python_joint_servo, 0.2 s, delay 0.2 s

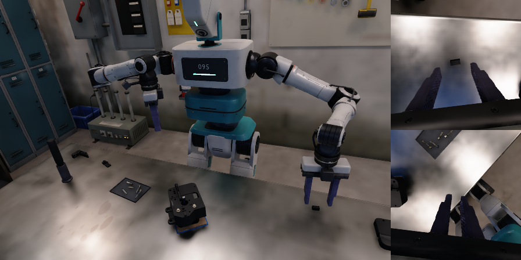R joints 89 41 -73 125 -81 103 -36, 340 -141 237, 0 1 -100, -85 -52 -1, 18. L joints -1 67 -1 103 -112 94 25, 362 481 51, -1 1 -100, -21 98 1, 60. Torso joints 356. Base. Camera 1071 412 703, -78 -40 -48, -41 91 -9
right.servo_j([1.549, 0.721, -1.269, 2.190, -1.414, 1.805, -0.631])
right.gripper.move(0.018)
left.servo_j([-0.012, 1.174, -0.020, 1.798, -1.962, 1.641, 0.428])
left.gripper.move(0.060)
torso.move(0.356)
base.move(0.000, 0.000, 0.000)

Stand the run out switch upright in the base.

left.servo_j([-0.043, 1.170, -0.008, 1.808, -1.976, 1.612, 0.432])
